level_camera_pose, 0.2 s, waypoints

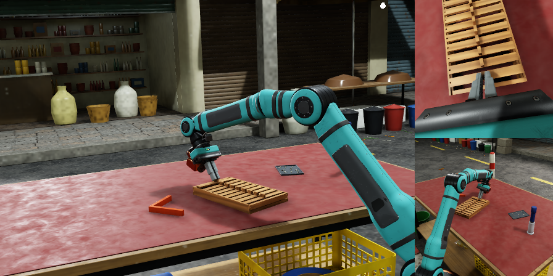R 6 480 1730, 34 82 -46, -78 -3 -62, 7. Base. Camera 532, -1 19 98, 100 5 0
R501620683534582454422497438007 B500500500

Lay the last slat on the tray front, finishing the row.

R502621682535582454422499438000
